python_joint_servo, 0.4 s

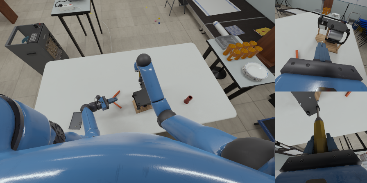R joints -28 24 94 -8 -92 16, 603 28 339, 45 7 -89, -18 98 -1, 36. L joints 36 -4 73 75 -86 69, 435 212 158, 54 -79 -28, -82 -57 -1, 2. Torso joints 831. Base. Camera 93 5 977, 46 4 -89, 9 -100 0
right.servo_j([-0.493, 0.423, 1.643, -0.147, -1.611, 0.273])
right.gripper.move(0.036)
left.servo_j([0.635, -0.072, 1.269, 1.303, -1.508, 1.197])
left.gripper.move(0.002)
torso.move(0.831)
base.move(0.000, 0.000, 0.000)

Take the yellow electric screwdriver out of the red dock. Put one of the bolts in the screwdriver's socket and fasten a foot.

right.servo_j([-0.491, 0.416, 1.645, -0.132, -1.594, 0.255])
right.gripper.move(0.027)
left.servo_j([0.635, -0.070, 1.266, 1.303, -1.507, 1.196])
left.gripper.move(0.000)
